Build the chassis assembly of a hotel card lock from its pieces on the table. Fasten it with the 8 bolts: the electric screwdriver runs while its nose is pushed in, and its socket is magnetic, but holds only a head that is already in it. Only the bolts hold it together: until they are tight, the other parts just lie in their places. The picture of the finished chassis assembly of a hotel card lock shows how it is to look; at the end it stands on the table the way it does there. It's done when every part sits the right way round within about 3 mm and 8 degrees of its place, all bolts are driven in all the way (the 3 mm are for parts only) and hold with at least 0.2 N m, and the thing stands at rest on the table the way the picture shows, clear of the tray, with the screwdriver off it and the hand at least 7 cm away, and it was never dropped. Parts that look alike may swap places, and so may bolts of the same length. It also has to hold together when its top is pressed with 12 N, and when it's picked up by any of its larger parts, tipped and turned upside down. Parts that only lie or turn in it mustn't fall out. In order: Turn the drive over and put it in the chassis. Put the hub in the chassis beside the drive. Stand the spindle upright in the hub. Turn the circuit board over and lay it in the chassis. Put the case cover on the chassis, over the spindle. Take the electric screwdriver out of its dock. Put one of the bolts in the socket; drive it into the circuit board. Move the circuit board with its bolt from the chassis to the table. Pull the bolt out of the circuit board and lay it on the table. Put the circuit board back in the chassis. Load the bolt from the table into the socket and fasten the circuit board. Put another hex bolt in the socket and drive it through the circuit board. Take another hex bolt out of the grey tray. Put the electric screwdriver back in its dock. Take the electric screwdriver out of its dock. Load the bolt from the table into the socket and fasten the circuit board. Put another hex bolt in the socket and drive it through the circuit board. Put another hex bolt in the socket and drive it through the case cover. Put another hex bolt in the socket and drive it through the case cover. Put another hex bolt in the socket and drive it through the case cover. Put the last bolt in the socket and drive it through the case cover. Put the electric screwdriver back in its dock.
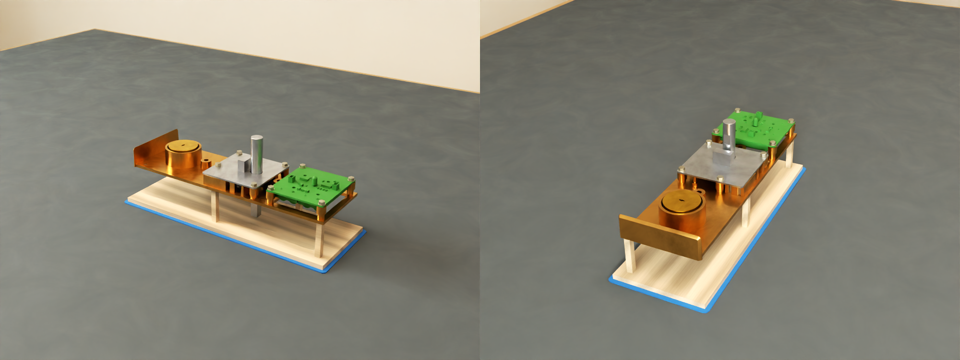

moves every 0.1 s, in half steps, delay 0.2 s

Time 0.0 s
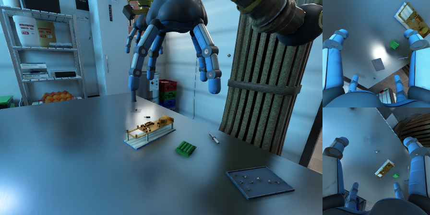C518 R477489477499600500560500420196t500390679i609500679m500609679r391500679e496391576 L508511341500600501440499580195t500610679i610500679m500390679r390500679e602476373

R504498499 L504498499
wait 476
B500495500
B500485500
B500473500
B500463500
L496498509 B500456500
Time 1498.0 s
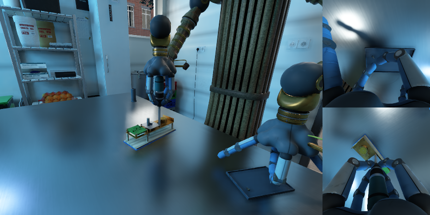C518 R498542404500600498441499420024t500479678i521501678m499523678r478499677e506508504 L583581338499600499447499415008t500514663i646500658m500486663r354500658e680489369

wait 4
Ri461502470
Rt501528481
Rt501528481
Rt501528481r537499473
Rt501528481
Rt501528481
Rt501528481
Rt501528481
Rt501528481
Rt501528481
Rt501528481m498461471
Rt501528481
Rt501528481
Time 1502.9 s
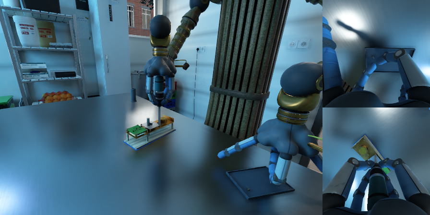C518 R498542404500600498441499420024t500479678i521501678m499523678r478499677e506508504 L583581338499600499447499415008t500514663i646500658m500486663r354500658e680489369

Rt501528481
Rt501528481
R499506504t501528481 L502498502500504500500
R499504504t501528481 L506500499500510500500
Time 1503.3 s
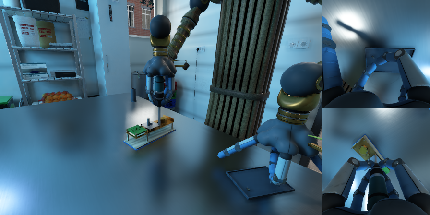C518 R498542404500600498441499420024t500479678i521501678m499523678r478499677e506508504 L583581338499600499447499415008t500514663i646500658m500486663r354500658e680489369

R501498504t501528481 L509502496500518500500e505474475
R501494504t501528481 L513502493500526500500e506454456
R501486504t501528481 L513502493500524500500e505456460
R501476504t501528481e480484494 L509504494500518502500
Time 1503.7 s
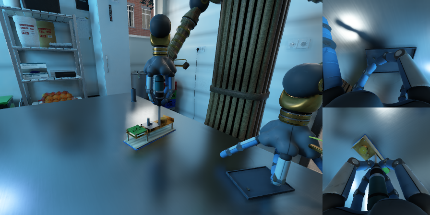C518 R498541404500600498441499420025t500479678i521501678m499523678r478499677e506508503 L585581337500600499436499423008t500514663i646500658m500486663r354500658e681483364

R501458504t501528481i461501470e452468493 L506506499500510502500
R501444504t501529481e431452493 L505506503500504500500
R499450504t501529481m501462472r538501473e435454492 L501506504
R498460502t501528481e452462493 L498506502
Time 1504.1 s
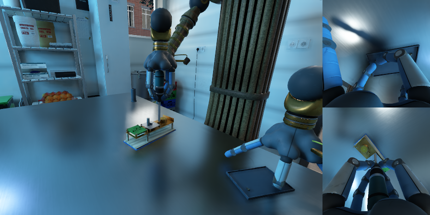C518 R498534404499600499440498420024t500479678i521502678m498523678r478498677e498502503 L586583336499600500430499429008t500514663i646500658m500486663r354500658e682480361

R500476502t501528481
Rt501528481
R503496504t501528481 L502498502
Rt501528481
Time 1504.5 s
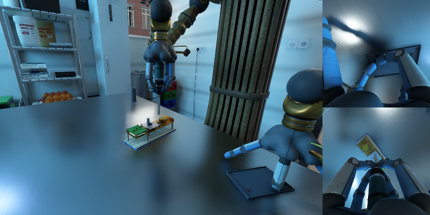C518 R498529404499600499440499420025t500479678i521502678m498523678r478499677e492497502 L586584336499600500430499429008t500514663i646500658m500486663r354500658e682481361

Rt501528481
Rt501528481i461500470
Rt501528481
Rt501528481
Rt501528481
Rt501528481
Rt501528481
Rt501528481
Rt501528481
Rt501528481
Rt501528481
Rt501528481
Rt501528481
Rt501528481
Rt501528481r538501472
Rt501528481
Rt501528481m502461471
Rt501528481 Lt500496500m500503500
Rt501528481 Lt500495500m500505500
Rt501528481 Lt500495500m500505500
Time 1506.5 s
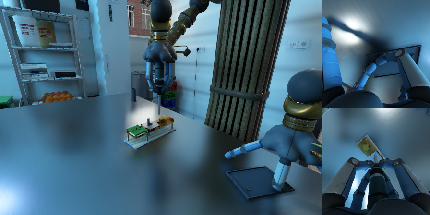C518 R498529404499600500441499420025t500479678i521501678m498523678r478499677e492497502 L586584336499600500430499429007t500513663i646500658m500486663r354500658e682481361

Rt501528481r538502472 Lt500495500m500505500
Rt501528481 Lt500499499i499500500m500502498r501500501
Rt501528481 Li498500501r503500503
R500496502t501528481 Li498500502r504500504
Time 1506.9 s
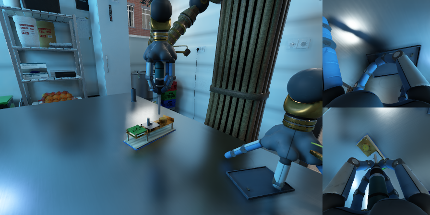C518 R498529404499600500441499420025t500479678i521501678m498523678r478499677e492497502 L586584336499600500430499429000t500509664i646500658m500490664r354500658e682480361

Rt501528481 Li497500503r503500502
Rt501528481 Li496500503m500501499r501500501
Rt501528481i461500470 Li498500502r501500500
Rt501528481 L500496502i499500501r502500501
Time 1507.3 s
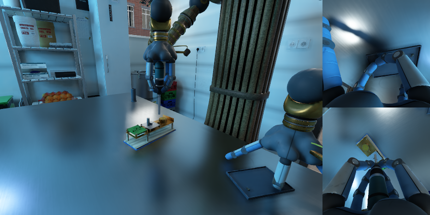C518 R498529404499600500441499420025t500479678i521501678m498523678r478499677e492497502 L586584336499600500430499429000t500509663i643500660m500490663r358500661e682481361

Rt501528481 L500492502
Rt501528481 L500488502i500500499
Rt501528481 Li501500499
Rt501528481 Li499500500
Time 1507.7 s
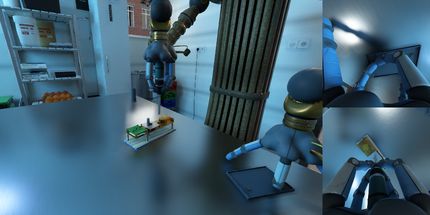C518 R498529404499600500441499420025t500479678i521501678m498523678r478499677e492497502 L586583336499600500430499429000t500509663i641500662m500489663r360500662e682480361

Rt501528481 Li499500501
Rt501528481
Rt501528481
Rt501528481
Rt501528481
Rt501528481
Rt501528481
Rt501528481
Rt501528481 L500500502
Rt501528481 L500502502
Rt501528481 L501504504
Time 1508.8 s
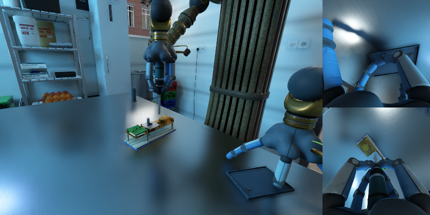C518 R498529404499600500441499420025t500479678i521501678m498523678r478499677e492497502 L586583336499600500430499429000t500509663i640500662m500489663r360500662e682480361

Rt501528481 L501504504
Rt501528481 L500502502t500500499m500501500
Rt501528481 Lt500501500m500499500
Rt501528481 Lt500502500m500498500
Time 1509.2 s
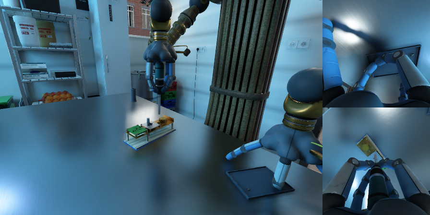C518 R498529404499600500441499420025t500479678i521501678m498523678r478499677e492497502 L586584336499600500430499429000t500509663i640500662m500489663r360500662e682480361

Rt501528481 Lt500502500m500497500
Rt501528481 Lt500503500i501500499m500497500r499500499
Rt501528481 Li503500497r496500497
Rt501528481 Lt500502500i505500496m500499500r495500497
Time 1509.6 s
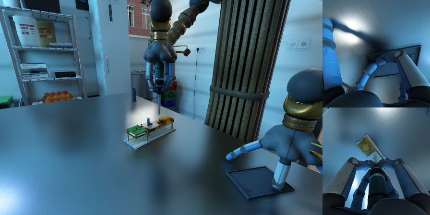C518 R498529404499600500441499420025t500479678i521501678m498523678r478499677e492497502 L586584336499600500430499429004t500511663i640500662m500487663r360500662e682480361

Rt501528481 Lr496500497
Rt501528481 Li503500498
Rt502528481 L502498502r499500499
Rt502528481
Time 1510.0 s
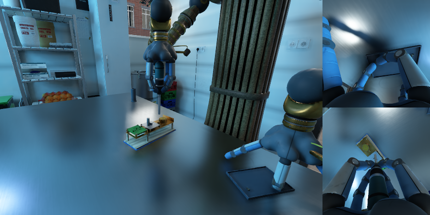C518 R498529404499600500441499420025t500479678i521501678m498523678r478499677e492497502 L586584336499600500430499429008t500514663i646500658m500486663r355500658e682480361

Rt502528481 L502498502t500497500m500503500
Rt502528481 Lt500495500i501500499m500505500
Rt502528481 Lt500495500m500505500
Rt502528481 Lt500495500m500505500
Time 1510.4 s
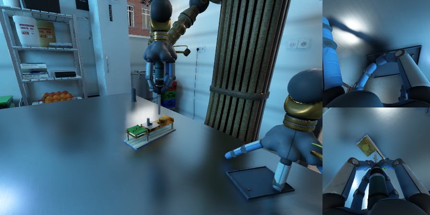C518 R498529404499600500441499420025t500479678i521501678m498523678r478499677e492497502 L586584336499600500430499429003t500511663i645500659m500488663r354500658e682480361

Rt502528481 Lt500500499i501500499m500501498r501500501
Rt502528481 Li499500500r503500502
Rt502528481 L500500502m500501498r504500503
Rt502528481 Lr503500503
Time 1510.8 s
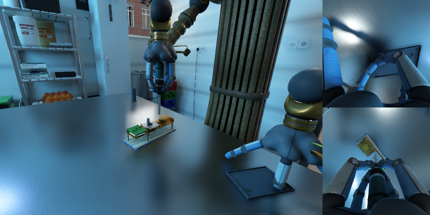C518 R498529404499600500441499420025t500479678i521501678m498523678r478499677e492497502 L586584336499600500430499429000t500510663i643500660m500490663r356500659e682480361

Rt502528481 Li503500498r502500502
Rt502528481 L501494504
Rt502528481 L501492504
Rt502528481 L499492504
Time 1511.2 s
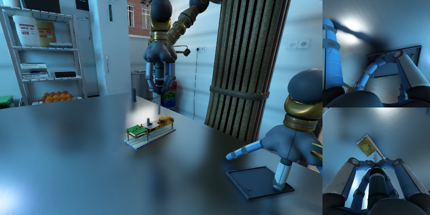C518 R498529404499600500441499420025t500479678i521501678m498523678r478499677e492497502 L586584336499600500430499429001t500510662i641500662m500490662r359500662e682480361

Rt502528481 L499492504i499500500
Rt502528481
Rt502528481i461499471 L500496502i498500502r501500500
Rt502528481
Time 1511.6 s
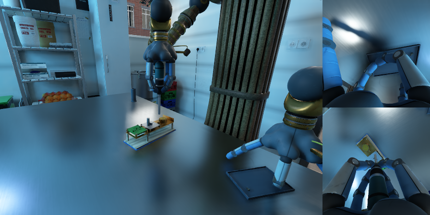C518 R498529404499600500441499420025t500479678i521501678m498523678r478499677e492497502 L586583336499600500430499429001t500510662i641500661m500490662r359500662e682480361

Rt502528481m502462472
Rt502528481 Li501500499
Rt502528481
Rt502528481
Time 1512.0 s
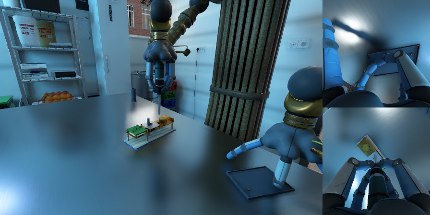C518 R498529404499600500441499420025t500479678i521501678m499523678r478499677e492497502 L586583336499600500430499429001t500510662i641500662m500490662r361500662e682480361

Rt502528481
Rt502528481
Rt502528481
Rt502528481 L501494504
Rt502528481 L501488506
Rt502528481 L507486517
Rt502528481 L514486532
